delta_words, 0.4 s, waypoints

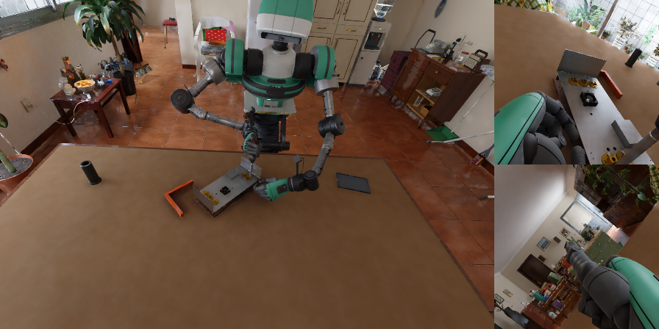R 113 533 666, 72 -8 -69, -69 -12 -71, 0, tips 66 94 80, 21 34 65, 5 31 57, -11 29 52, -27 35 67. L 92 697 643, -62 50 60, 70 0 72, 1, tips 18 -35 106, 18 -59 108, 6 -43 74, -10 -41 66, -22 -39 60. Base. Camera 1515, 5 68 74, 100 -7 0

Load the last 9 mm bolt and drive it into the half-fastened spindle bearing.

R down 3 near 1 tipaway 0t498501500i500502497m500504499r499502498l500502497 L right 0t500500500i500500500m500500500r500500500l500499500 B500500500
